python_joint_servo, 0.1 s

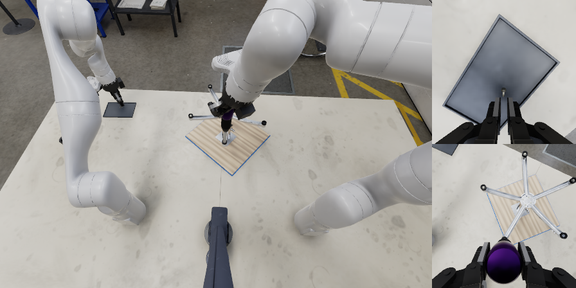R joints 26 -3 -38 101 11 63 141, 275 -8 1135, 33 20 -92, 47 -88 -2, 36. L joints -7 51 24 83 -23 52 -90, 580 523 802, -1 0 -100, 79 61 0, 8. Camera -93 4 1570, 51 3 -86, 6 -100 0
right.servo_j([0.448, -0.057, -0.657, 1.759, 0.198, 1.102, 2.461])
right.gripper.move(0.036)
left.servo_j([-0.128, 0.891, 0.410, 1.440, -0.404, 0.899, -1.577])
left.gripper.move(0.008)

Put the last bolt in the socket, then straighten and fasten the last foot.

right.servo_j([0.449, -0.051, -0.659, 1.771, 0.202, 1.090, 2.454])
right.gripper.move(0.027)
left.servo_j([-0.133, 0.905, 0.404, 1.448, -0.411, 0.877, -1.569])
left.gripper.move(0.009)
